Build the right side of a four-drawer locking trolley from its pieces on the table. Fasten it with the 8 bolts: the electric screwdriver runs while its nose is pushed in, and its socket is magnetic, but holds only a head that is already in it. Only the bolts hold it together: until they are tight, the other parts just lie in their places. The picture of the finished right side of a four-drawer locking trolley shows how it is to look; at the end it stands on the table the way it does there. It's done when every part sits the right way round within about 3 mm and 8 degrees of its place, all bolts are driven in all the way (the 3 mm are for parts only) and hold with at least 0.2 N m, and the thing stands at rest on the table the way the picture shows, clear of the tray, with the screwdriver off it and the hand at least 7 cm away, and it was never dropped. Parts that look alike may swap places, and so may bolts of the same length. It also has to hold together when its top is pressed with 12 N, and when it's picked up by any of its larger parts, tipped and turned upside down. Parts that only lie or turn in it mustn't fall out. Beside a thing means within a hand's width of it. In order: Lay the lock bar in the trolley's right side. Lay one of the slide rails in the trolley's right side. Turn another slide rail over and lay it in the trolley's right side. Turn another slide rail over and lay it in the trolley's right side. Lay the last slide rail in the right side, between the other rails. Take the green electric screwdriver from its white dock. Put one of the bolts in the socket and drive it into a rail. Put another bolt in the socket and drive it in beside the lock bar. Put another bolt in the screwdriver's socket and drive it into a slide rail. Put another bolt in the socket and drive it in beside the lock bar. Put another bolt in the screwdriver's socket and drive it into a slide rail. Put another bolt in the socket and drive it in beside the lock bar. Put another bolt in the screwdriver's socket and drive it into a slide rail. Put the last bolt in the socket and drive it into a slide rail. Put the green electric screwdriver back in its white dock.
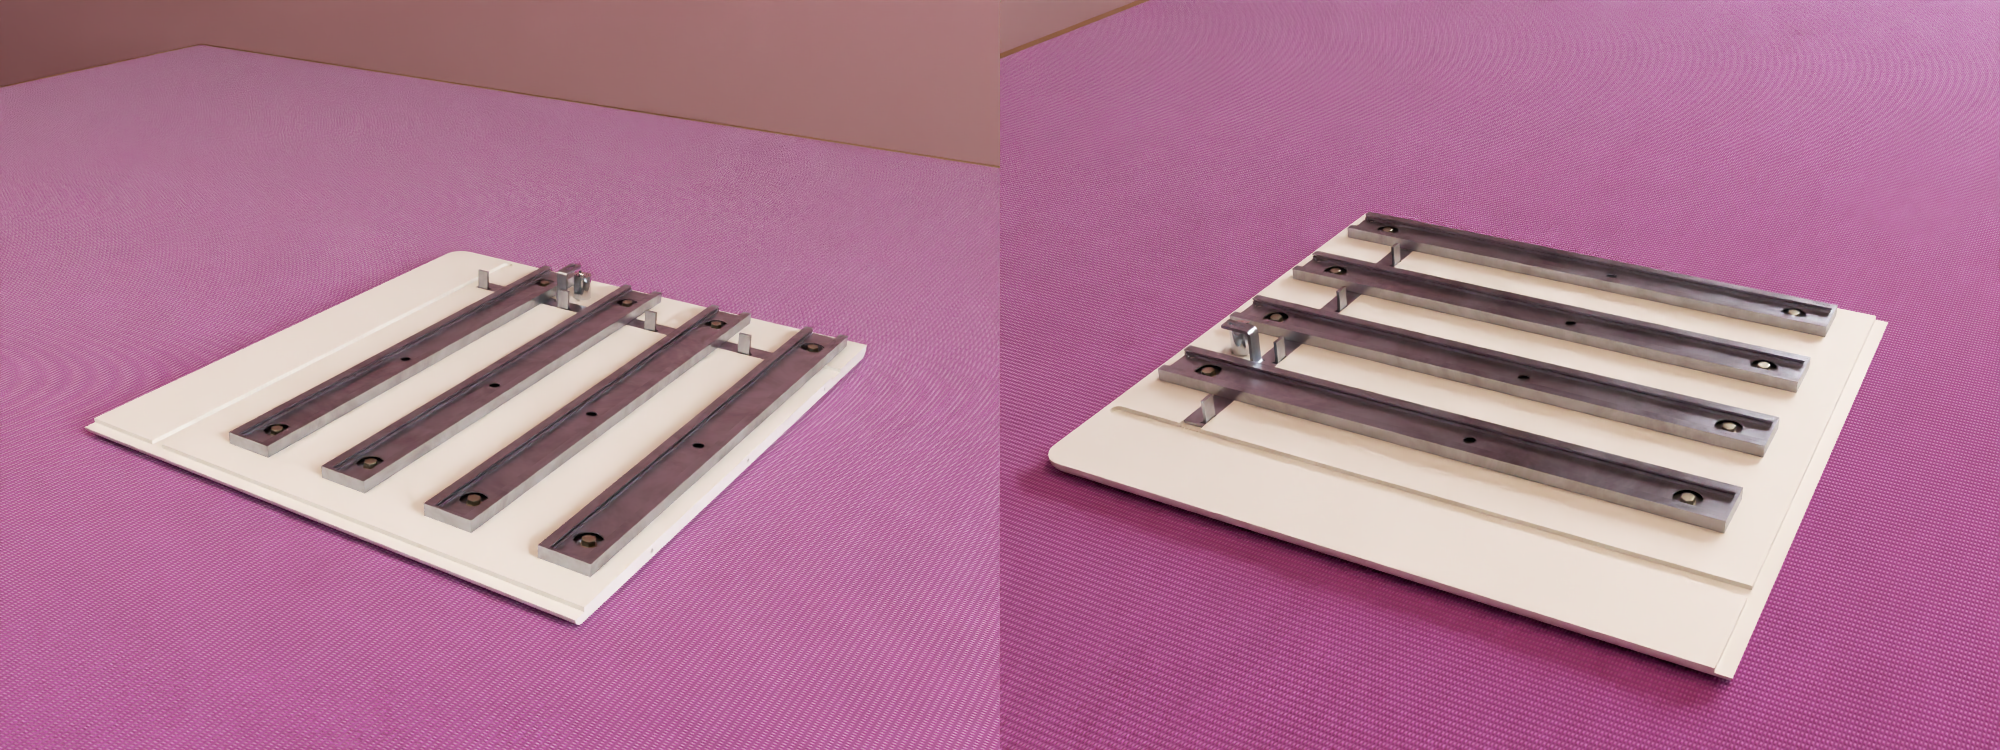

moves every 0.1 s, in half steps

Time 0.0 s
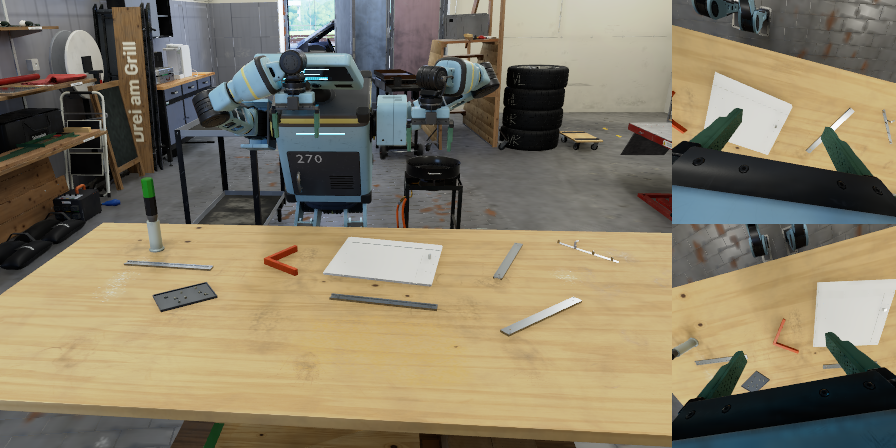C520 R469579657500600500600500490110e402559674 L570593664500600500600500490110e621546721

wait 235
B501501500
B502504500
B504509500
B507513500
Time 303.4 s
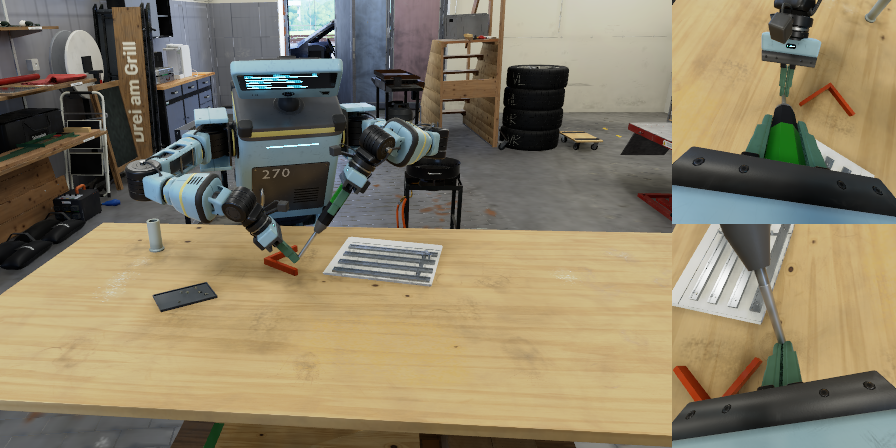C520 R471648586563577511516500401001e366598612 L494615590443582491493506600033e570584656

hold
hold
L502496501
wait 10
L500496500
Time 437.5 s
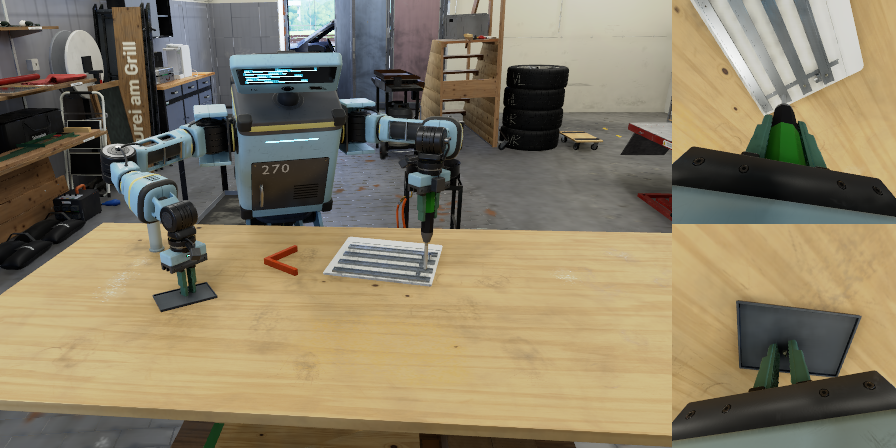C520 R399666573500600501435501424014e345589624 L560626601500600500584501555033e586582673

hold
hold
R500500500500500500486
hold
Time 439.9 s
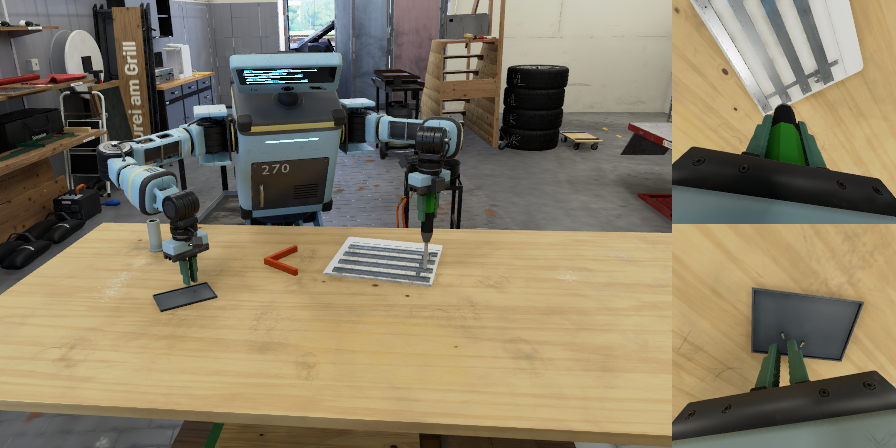C520 R399660578500600500435500424012e342588627 L560626601499600500584501555033e586582673

hold
hold
hold
hold
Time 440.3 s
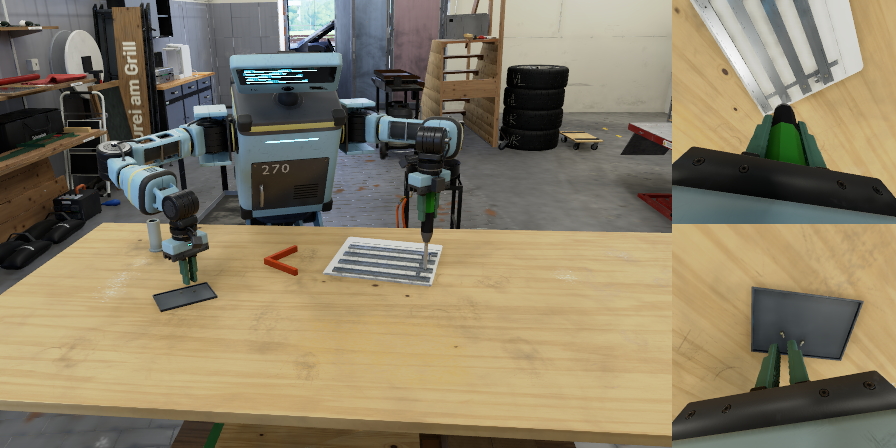C520 R399660578500600500435501424012e342588627 L560626601499600500584501555033e586582673

hold
hold
hold
hold
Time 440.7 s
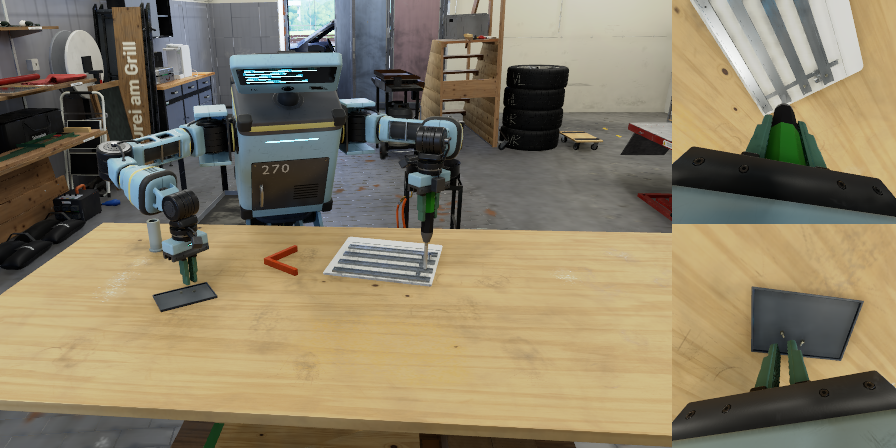C520 R399660578500600501435501424012e342588627 L560626601499600500584501555033e586582673

hold
hold
hold
hold
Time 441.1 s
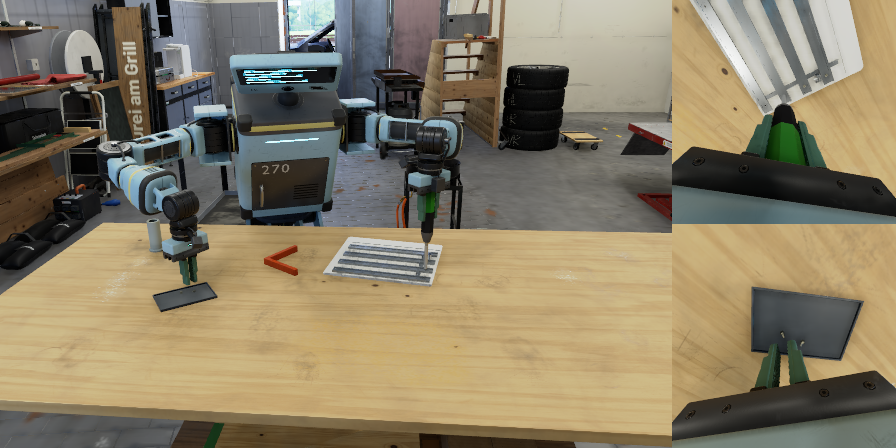C520 R399660578500600501435501424012e342588627 L560626601500600500584501555033e586582673

hold
hold
hold
hold
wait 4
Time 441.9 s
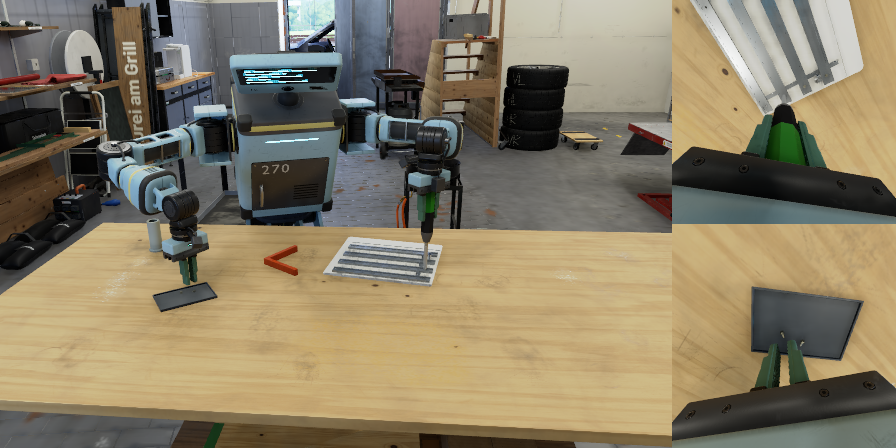C520 R399660578500600501435501424012e342588627 L560626601499600500584501555033e586582673

hold
hold
hold
hold
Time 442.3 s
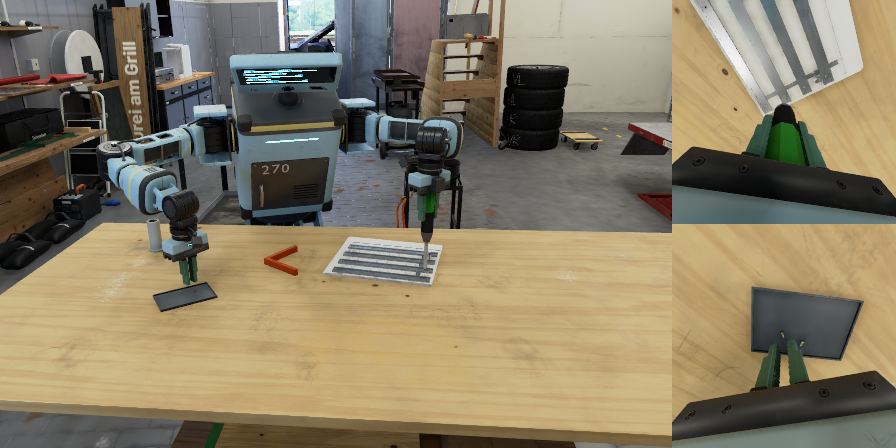C520 R399660578500600501435501424012e342588627 L560626601499600500584501555033e586582673

hold
hold
hold
hold
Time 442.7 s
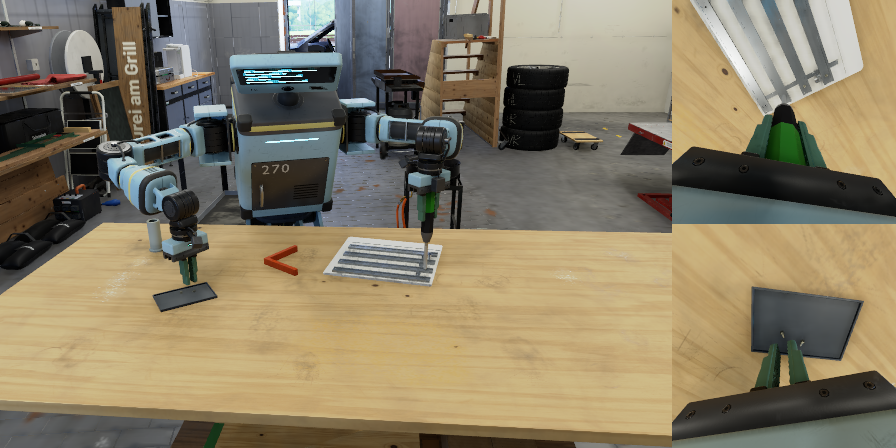C520 R399660578500600501435501424012e342588627 L560626601499600500584501555033e586582673

hold
hold
hold
hold
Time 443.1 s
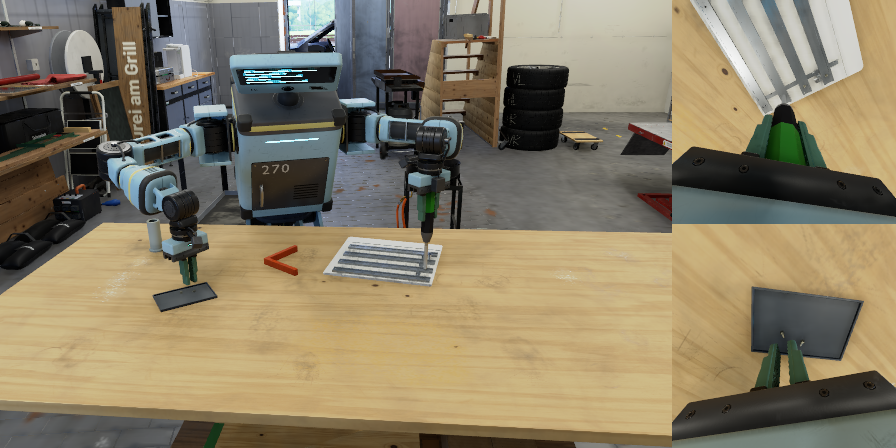C520 R399660578500600501435501424012e342588627 L560626601499600500584501555033e586582673

hold
hold
hold
hold
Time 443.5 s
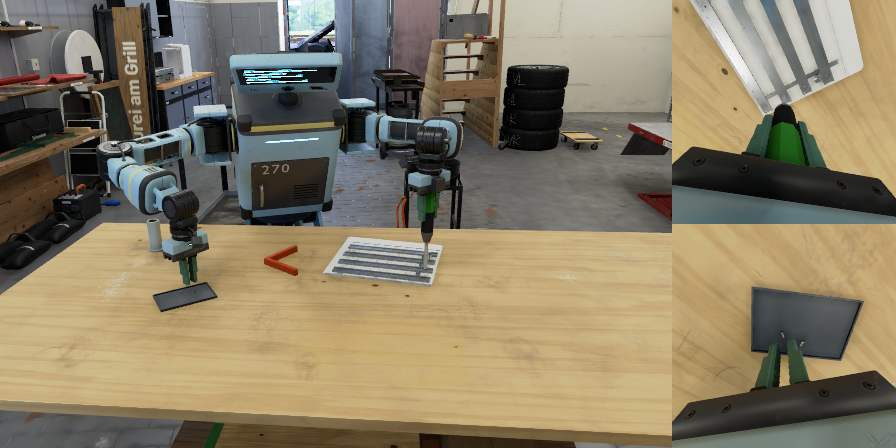C520 R399660578500600501435501424012e342588627 L560626601500600500584501555033e586582673

hold
hold
hold
hold
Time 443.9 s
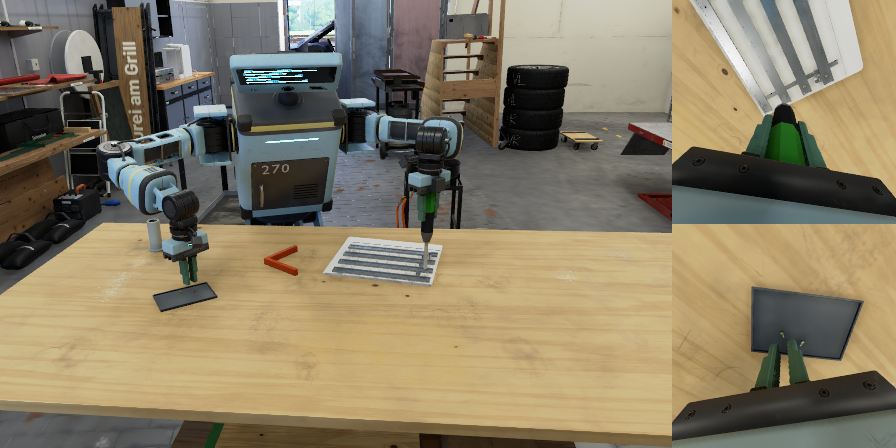C520 R399660578500600501435501424012e342588627 L560626601499600500584501555033e586582673

hold
hold
hold
hold
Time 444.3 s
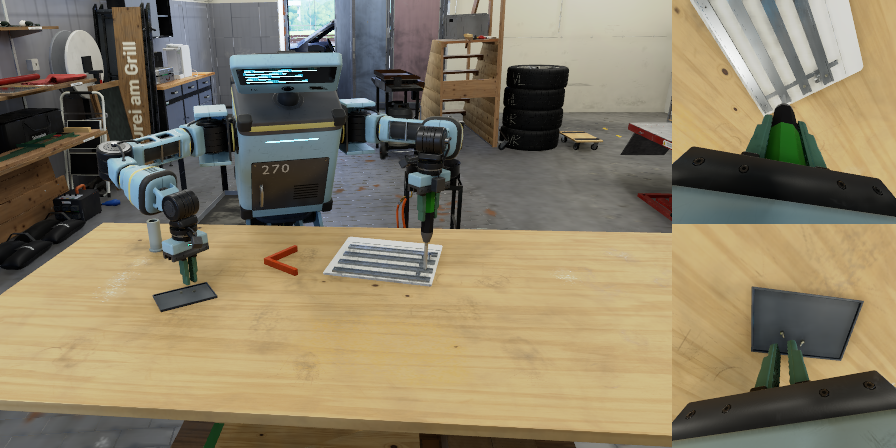C520 R399660578500600501435501424012e342588627 L560626601499600500584501555033e586582673

hold
hold
hold
hold
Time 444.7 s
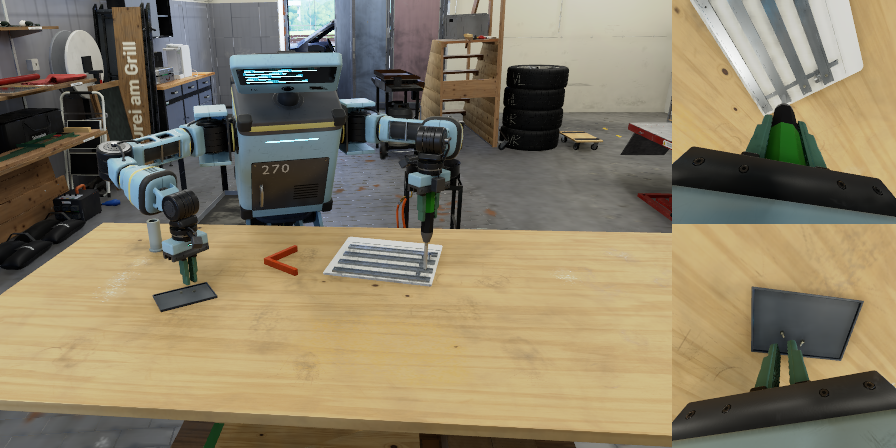C520 R399660578500600501435501424012e342588627 L560626601499600500584501555033e586582673

hold
hold
hold
hold
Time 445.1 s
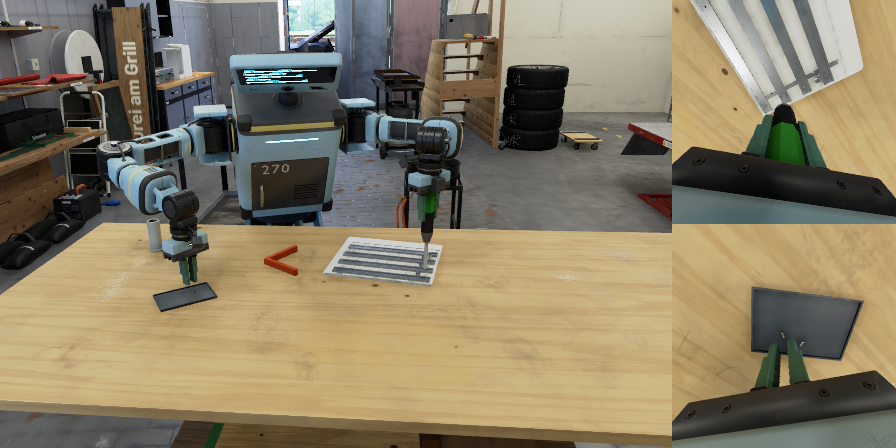C520 R399660578500600501435501424012e342588627 L560626601499600500584501555033e586582673

hold
R500504500500498500500 L503502499
R500508500500494500500
R501516498500492500500 L503502499
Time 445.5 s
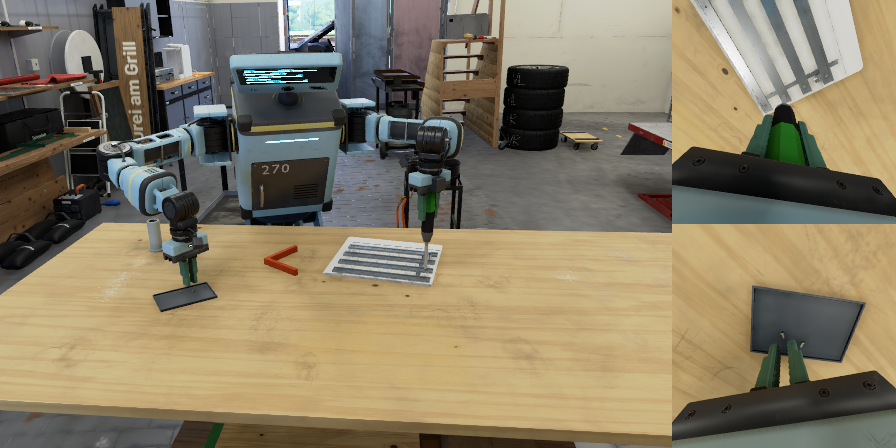C520 R399661578500600501437501422012e342588627 L560625601499600500584501555033e586582673

R501522498500490500500 L504502499
R499522497500492500500 L503504499
R499518497500496500500 L499504502
R500512500 L496500501
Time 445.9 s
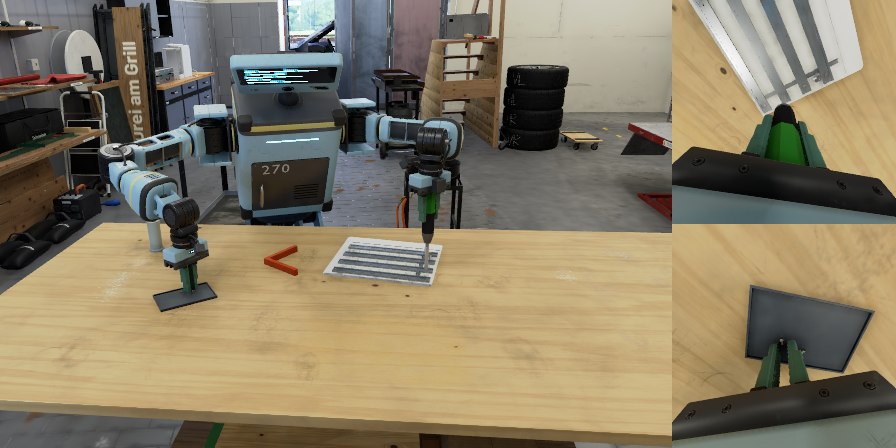C520 R399666578500600501441501419012e342590626 L561626601500600500584500555033e586582673

R500508500 L497502501e500494500
L500502500
hold
hold
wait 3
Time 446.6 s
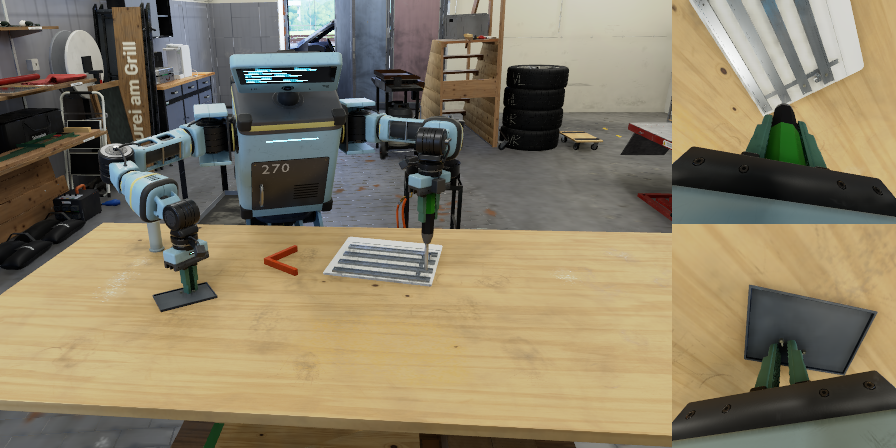C520 R399666578500600501441501419012e343590626 L560626601500600500584500555033e586581673

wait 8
R500500500500500500495
hold
hold
hold
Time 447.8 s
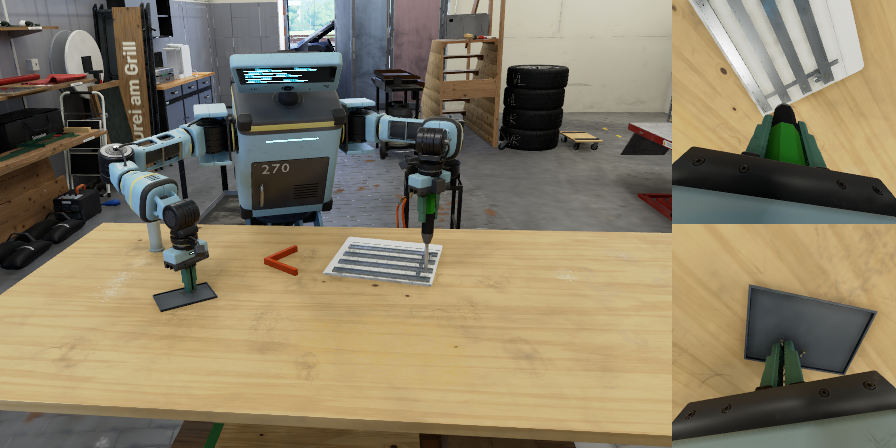C520 R399666578500600501441501419004e343590626 L560626601500600500584500555033e586581673

R502500501500500500495
hold
R500500500
R500492500 L500504500
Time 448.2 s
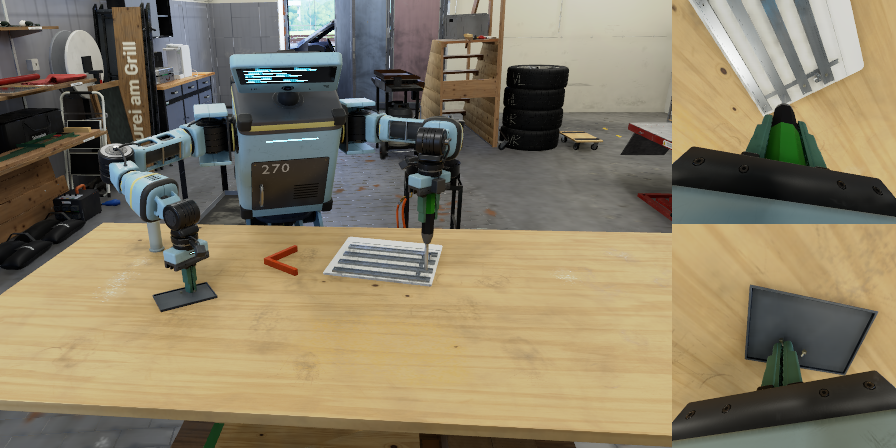C520 R399666578500600501441501419002e343590626 L560626601500600500584500555033e586581673

R499480502 L500508500
R500474500 L500512500
R501474498 L500514500
R503484499
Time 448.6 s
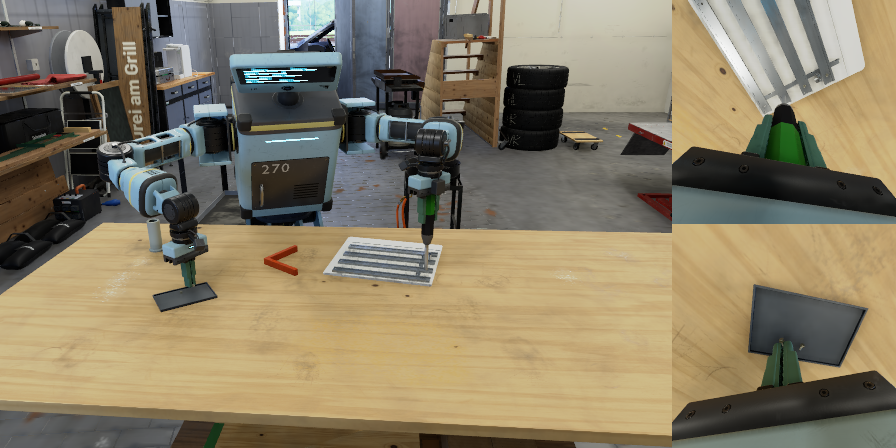C520 R399661578500600500441501419002e342588627 L560627601500600500584500555033e586582673

R501494498 L500512500
hold
R501500498
hold
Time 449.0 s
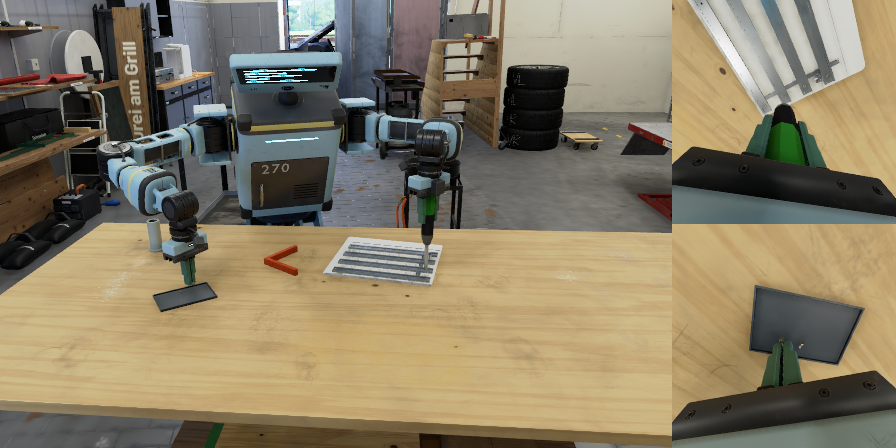C520 R399661578500600501441501419002e342588627 L560627601500600500584500555033e586582673

L500514500
hold
hold
L501514498
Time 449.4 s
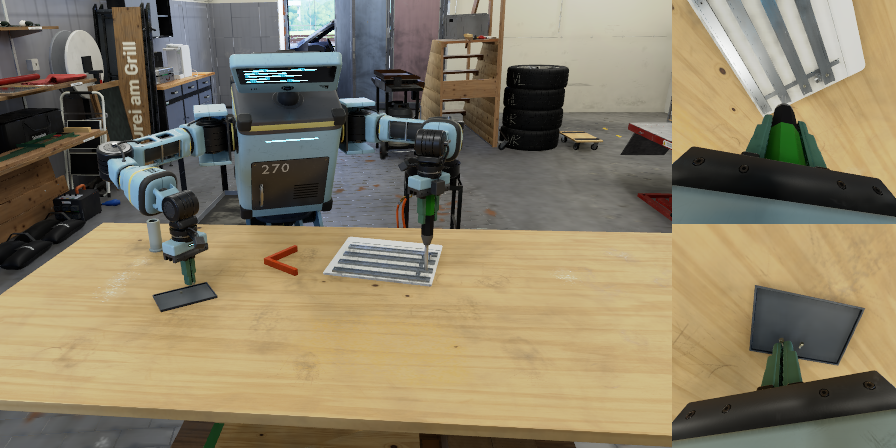C520 R399661578500600501441501419002e342588627 L560628601500600500583500555033e586582673

hold
hold
L500514500
hold
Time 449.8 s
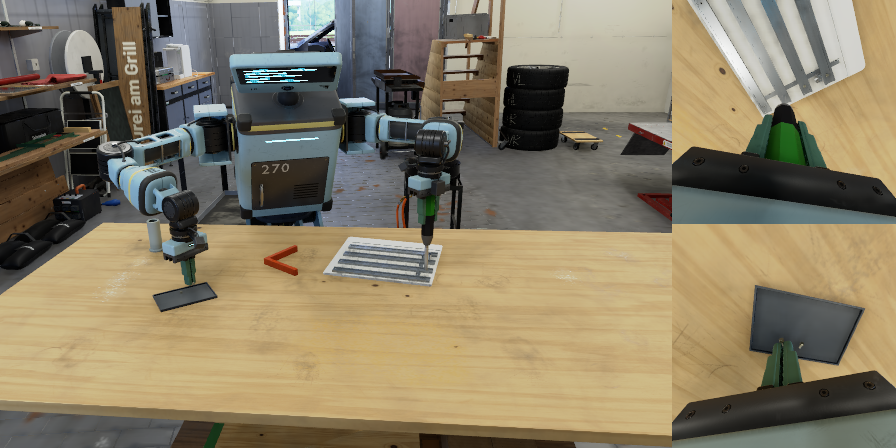C520 R399661578500600501441501419002e342588627 L560628601500600500583500555033e586582673

hold
hold
hold
hold
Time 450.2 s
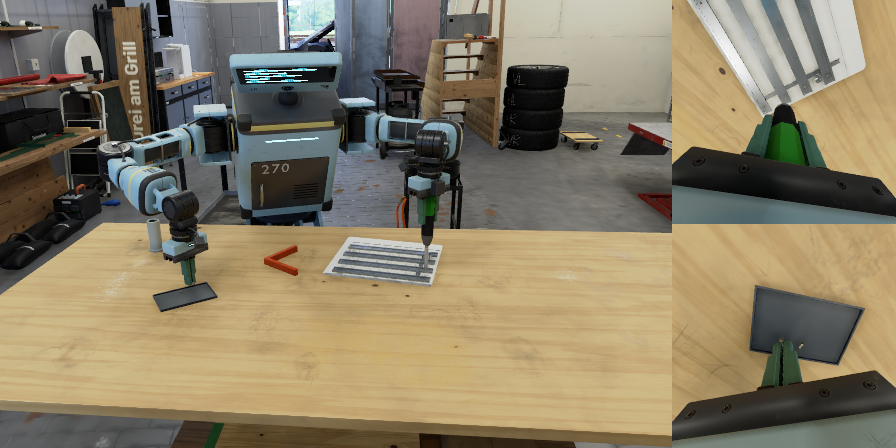C520 R399661578500600501441501419002e342588627 L560628601500600500584500555033e586582673

hold
hold
hold
hold
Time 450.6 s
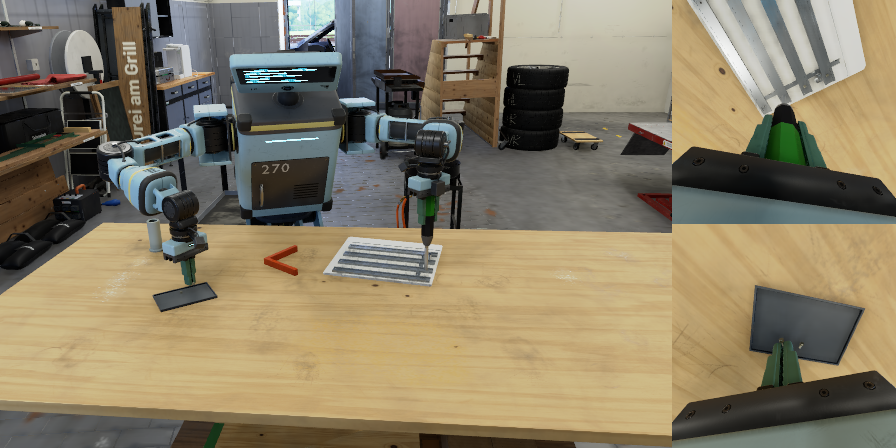C520 R399661578500600501441501419002e342588627 L560628601500600500584500555033e586582673

hold
hold
hold
hold
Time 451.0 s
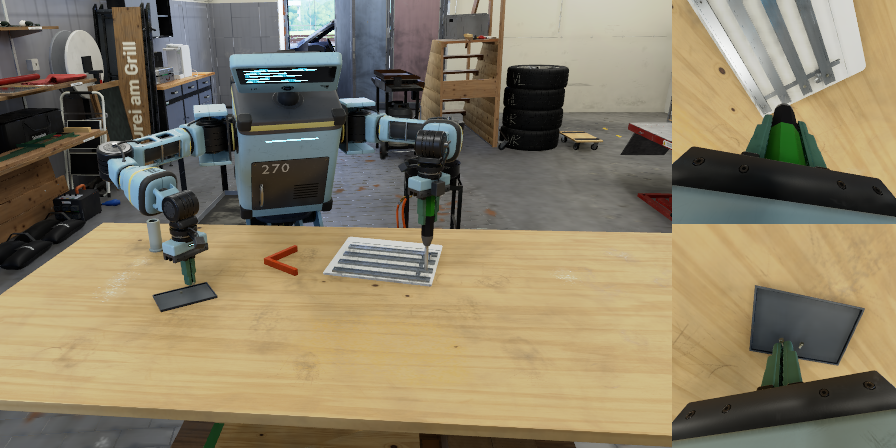C520 R399661578500600501441501419002e342588627 L560628601500600500583500556033e586582673

hold
hold
hold
hold
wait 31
